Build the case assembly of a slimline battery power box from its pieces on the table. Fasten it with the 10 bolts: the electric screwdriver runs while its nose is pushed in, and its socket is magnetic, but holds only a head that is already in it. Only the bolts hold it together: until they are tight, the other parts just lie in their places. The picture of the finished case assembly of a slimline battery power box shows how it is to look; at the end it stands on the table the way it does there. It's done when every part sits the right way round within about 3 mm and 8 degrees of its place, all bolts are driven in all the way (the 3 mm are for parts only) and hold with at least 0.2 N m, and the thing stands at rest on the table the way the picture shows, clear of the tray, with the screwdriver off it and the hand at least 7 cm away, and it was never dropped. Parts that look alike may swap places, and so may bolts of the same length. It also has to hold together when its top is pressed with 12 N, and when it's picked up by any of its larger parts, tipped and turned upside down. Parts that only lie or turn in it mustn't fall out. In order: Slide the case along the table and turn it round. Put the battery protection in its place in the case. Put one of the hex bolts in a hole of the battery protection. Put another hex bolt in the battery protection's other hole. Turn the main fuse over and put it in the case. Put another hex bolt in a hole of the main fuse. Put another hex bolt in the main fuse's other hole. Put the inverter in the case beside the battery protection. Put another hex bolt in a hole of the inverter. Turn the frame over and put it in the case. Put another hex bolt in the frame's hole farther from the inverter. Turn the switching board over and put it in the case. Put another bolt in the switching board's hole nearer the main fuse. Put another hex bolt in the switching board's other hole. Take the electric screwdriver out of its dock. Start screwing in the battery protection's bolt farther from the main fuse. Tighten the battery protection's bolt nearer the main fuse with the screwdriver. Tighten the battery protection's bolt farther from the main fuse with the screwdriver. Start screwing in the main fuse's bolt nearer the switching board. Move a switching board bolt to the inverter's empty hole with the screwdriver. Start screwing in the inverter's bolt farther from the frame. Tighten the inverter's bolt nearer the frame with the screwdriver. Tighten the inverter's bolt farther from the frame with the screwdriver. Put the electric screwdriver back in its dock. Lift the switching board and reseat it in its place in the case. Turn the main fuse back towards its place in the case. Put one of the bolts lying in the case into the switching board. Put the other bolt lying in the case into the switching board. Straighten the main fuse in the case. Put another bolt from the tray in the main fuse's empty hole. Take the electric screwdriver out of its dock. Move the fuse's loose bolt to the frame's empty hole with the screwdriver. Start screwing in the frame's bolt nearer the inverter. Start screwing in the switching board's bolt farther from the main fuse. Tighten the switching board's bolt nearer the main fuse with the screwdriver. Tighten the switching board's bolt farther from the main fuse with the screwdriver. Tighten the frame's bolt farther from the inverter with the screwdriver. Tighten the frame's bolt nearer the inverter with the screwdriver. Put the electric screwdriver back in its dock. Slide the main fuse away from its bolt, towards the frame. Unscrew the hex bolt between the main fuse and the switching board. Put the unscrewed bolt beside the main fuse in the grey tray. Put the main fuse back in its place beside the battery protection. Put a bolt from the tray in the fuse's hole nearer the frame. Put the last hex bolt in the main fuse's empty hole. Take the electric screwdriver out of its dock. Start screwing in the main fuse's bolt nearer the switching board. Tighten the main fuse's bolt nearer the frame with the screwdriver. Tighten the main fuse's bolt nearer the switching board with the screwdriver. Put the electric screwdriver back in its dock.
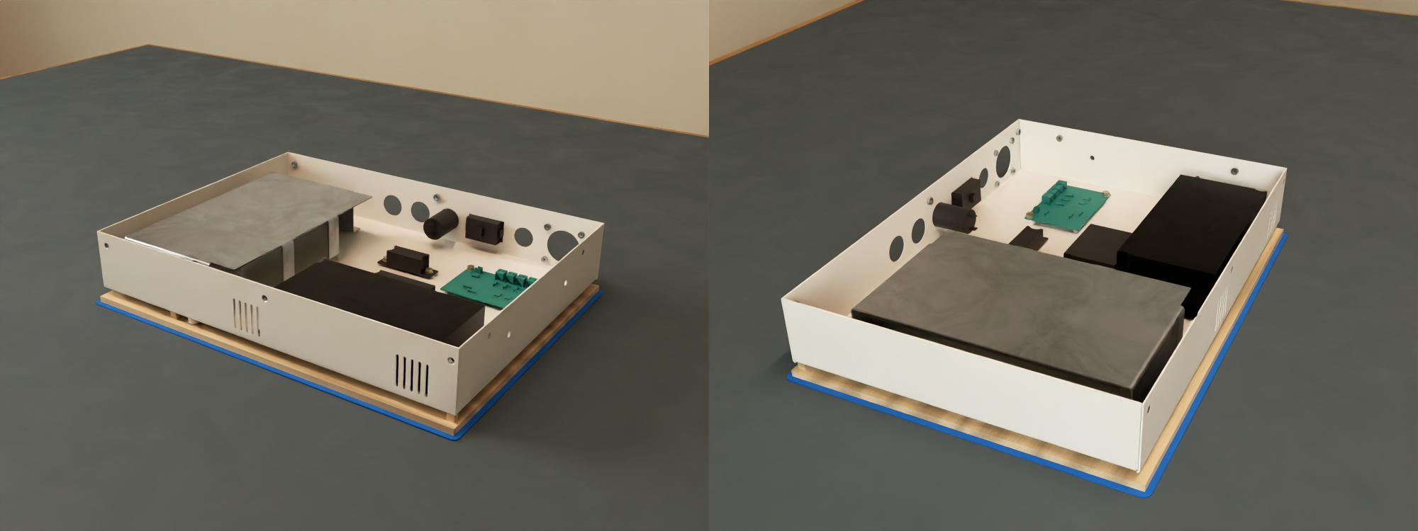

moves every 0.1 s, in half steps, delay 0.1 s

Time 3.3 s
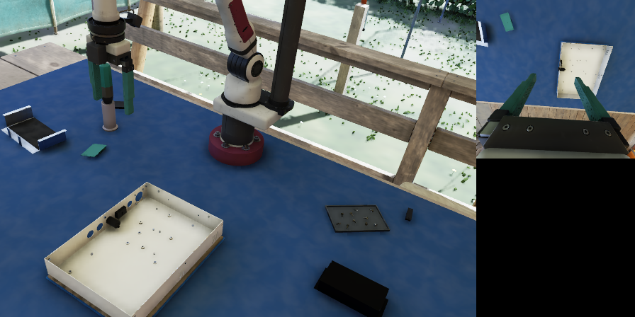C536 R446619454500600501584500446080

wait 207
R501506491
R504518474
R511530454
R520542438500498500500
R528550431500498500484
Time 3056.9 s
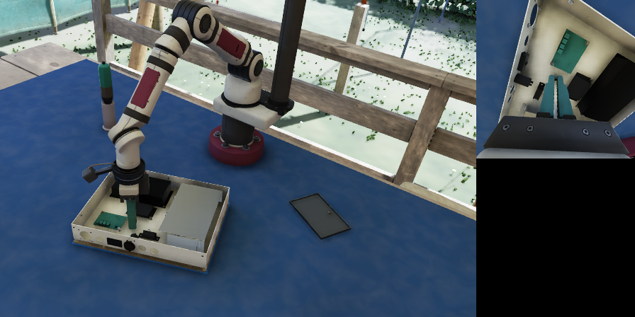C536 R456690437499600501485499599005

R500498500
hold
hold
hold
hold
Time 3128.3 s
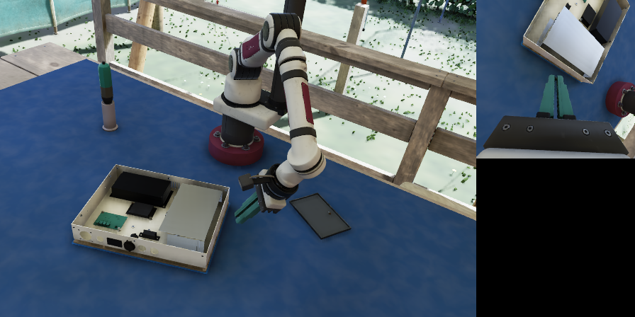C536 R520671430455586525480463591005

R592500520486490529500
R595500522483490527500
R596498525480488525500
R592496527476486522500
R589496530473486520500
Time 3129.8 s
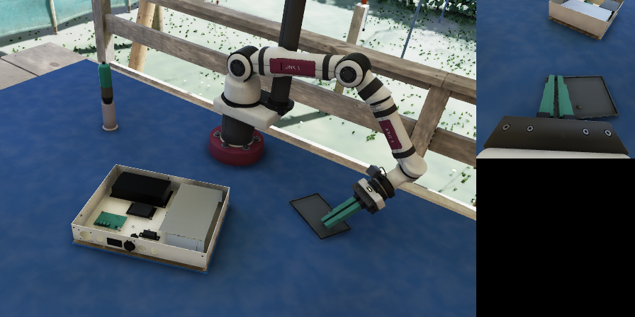C536 R573688447421555473467499594005

hold
hold
hold
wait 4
R500502500
hold
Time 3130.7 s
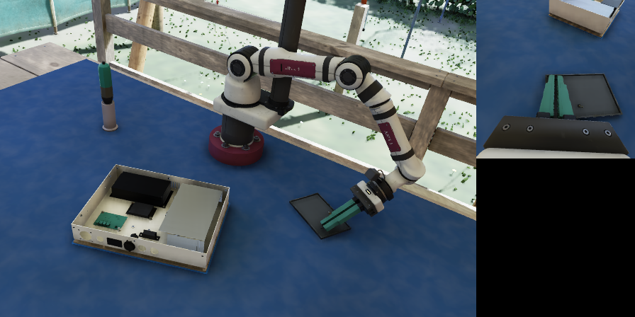C536 R573690447422556473467499594005

R500502500
R500504500
hold
R499504502
hold
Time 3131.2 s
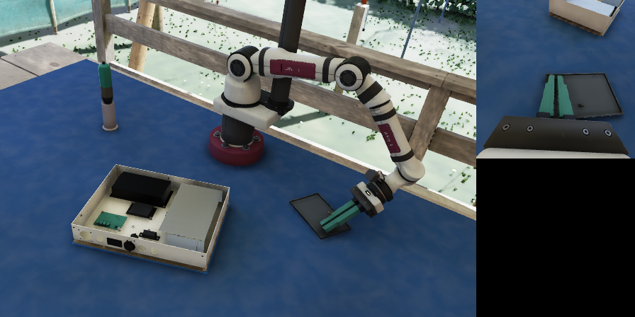C536 R573690447422556473467499594005

R500504500
R500504500
R500504500
R500504500
hold
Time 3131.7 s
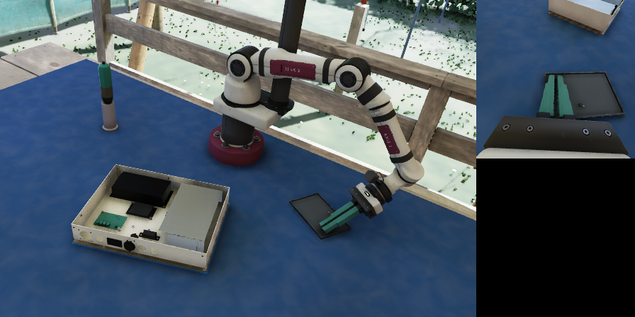C536 R573691447422556473467499594005

R500502500
hold
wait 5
R500502500501500498515
R500502500501500498507
hold
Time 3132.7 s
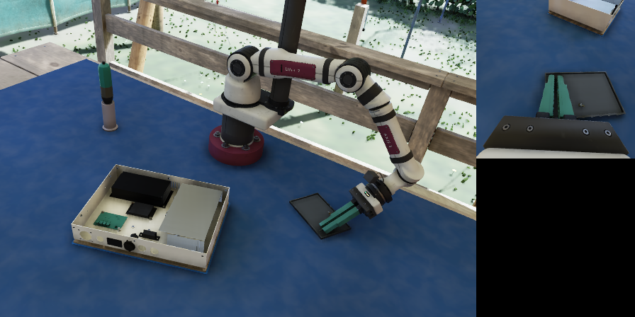C536 R573692447422556473467499594013

R501502498500500500496
R501502498500500500497
hold
hold
hold
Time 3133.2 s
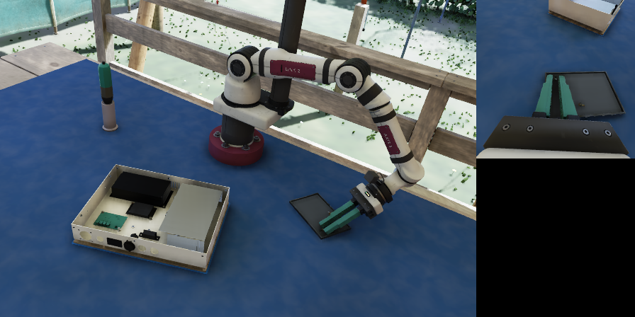C536 R573692447422556473467499594012

hold
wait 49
R500486500
R501466498
R496442495503502500500
R489424492504504498505
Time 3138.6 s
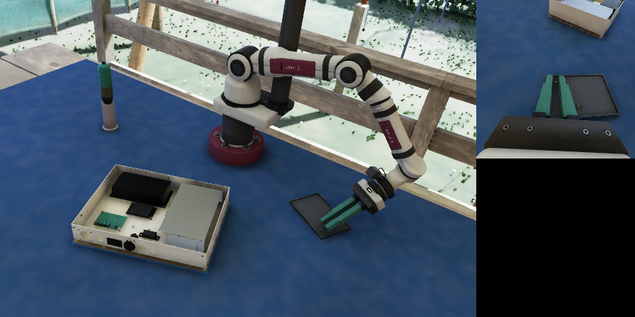C536 R573687446422556473467499594012

R467430481512508494500
R442450470520516490506
R426474466524520488500
R419494468523520485503
R417502472523520482500
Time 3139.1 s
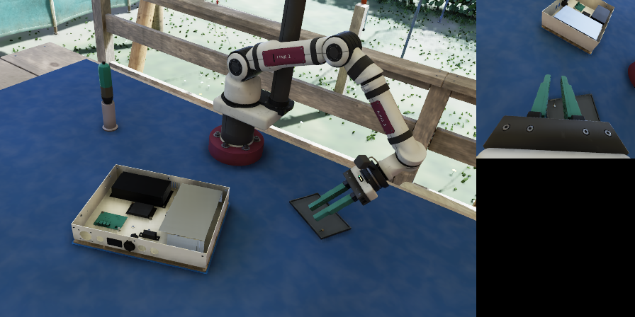C536 R560673440426566492478487597024

R417504472521518478500
R417504472518518476500
R416502473514520473500
R414498475510518473500
R414498479507518470500
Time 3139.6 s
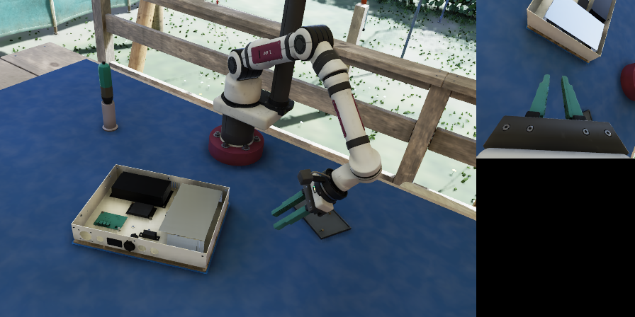C536 R537674432444581517491473596024

R413496481503518472500
R410494481500516473500
R410492484497516473500
R408488487493516475500
R407488489489516477500
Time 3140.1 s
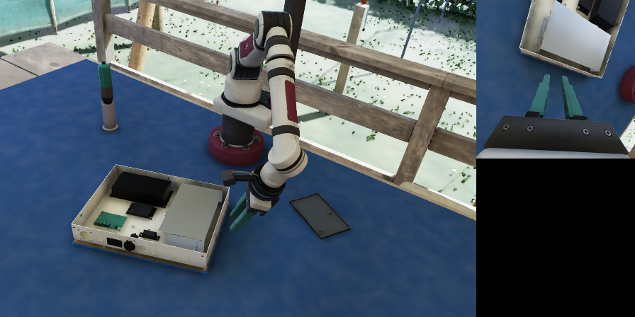C536 R513673428471592525499474596024

R405488491486516478500
R403488494484516481500
R402486498482516484500
R403486501482516487500
R404488507481516489500
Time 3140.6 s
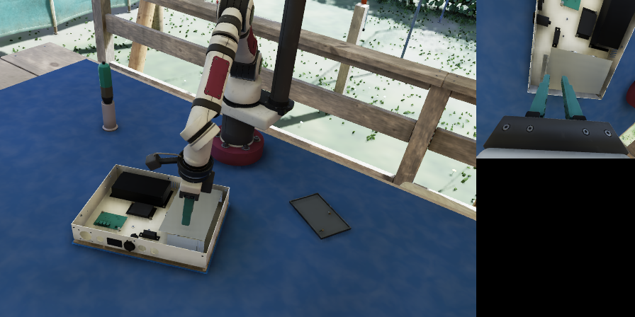C536 R486670427493599514510486599024

R411504510480514493500
R423530511484512495500
R449550510491508499500
R479560505494504501500
R496554502
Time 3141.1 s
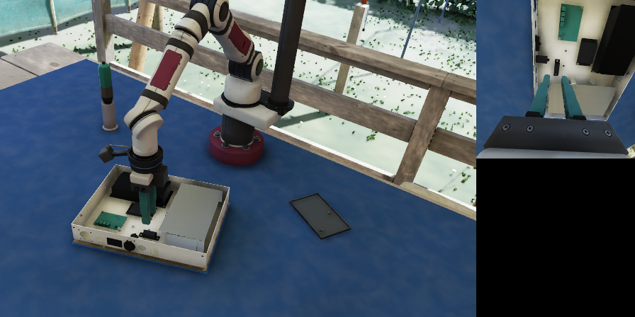C536 R467676429501600502520498598024

R502538501
R503520500
R503508500
hold
hold
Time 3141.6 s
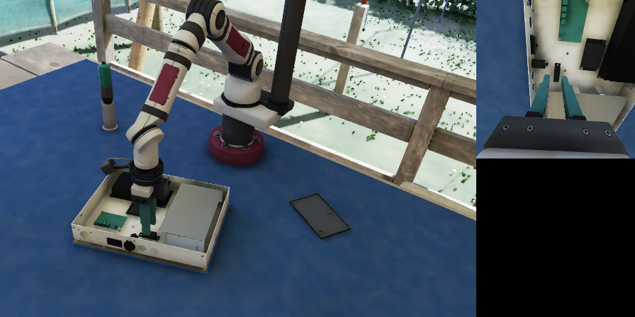C536 R468683429500600501520499598024

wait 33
R500502500500500500497
R499508502500498500500
R499514502
R499516502
R497514500502500501500
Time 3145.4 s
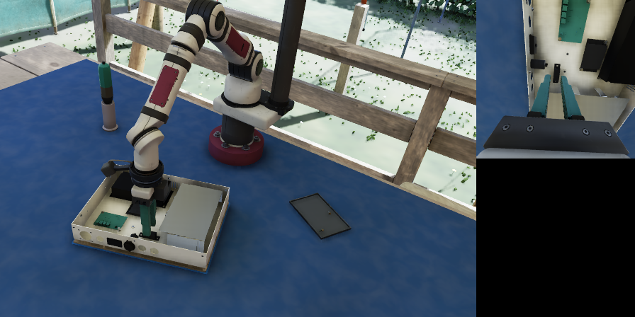C536 R467685430500600501519499598021

R497512500
R500510500
hold
hold
hold
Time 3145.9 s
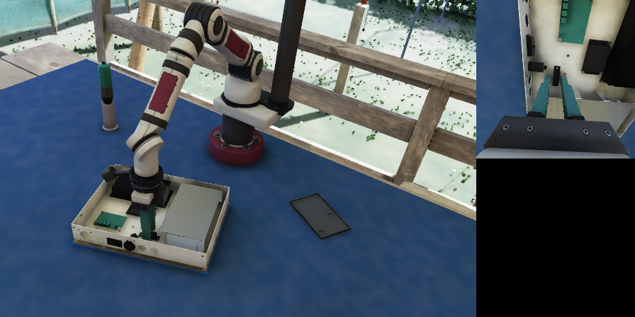C536 R467688430500600501519499598021

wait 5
R500504500
R502506501498500499500
R502506501
R499506502
R499506502
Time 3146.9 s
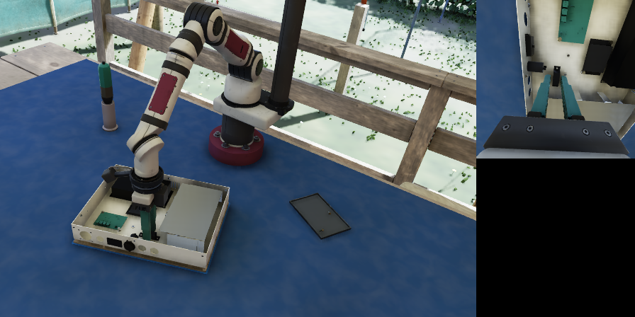C536 R467689430500600501519499598021

R500506500
hold
hold
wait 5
R500500500500500500479
hold
